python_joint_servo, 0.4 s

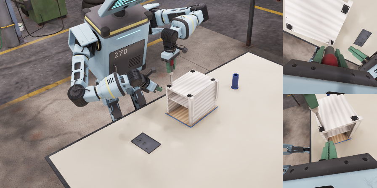R joints 74 38 -61 111 -90 63 -30, 437 -29 242, 0 73 -69, 100 1 0, 2. L joints 122 26 -95 107 -76 88 95, 418 77 319, -1 1 -100, 26 -96 -1, 36. Torso joints 476. Base. Camera 1652 -916 1272, -69 44 -57, 59 80 -10
right.servo_j([1.292, 0.661, -1.066, 1.930, -1.577, 1.107, -0.516])
right.gripper.move(0.002)
left.servo_j([2.127, 0.460, -1.662, 1.873, -1.335, 1.527, 1.658])
left.gripper.move(0.036)
torso.move(0.476)
base.move(0.000, 0.000, 0.000)

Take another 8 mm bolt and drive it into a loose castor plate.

right.servo_j([1.292, 0.661, -1.065, 1.932, -1.578, 1.107, -0.514])
right.gripper.move(0.000)
left.servo_j([2.142, 0.461, -1.650, 1.868, -1.318, 1.541, 1.655])
left.gripper.move(0.026)
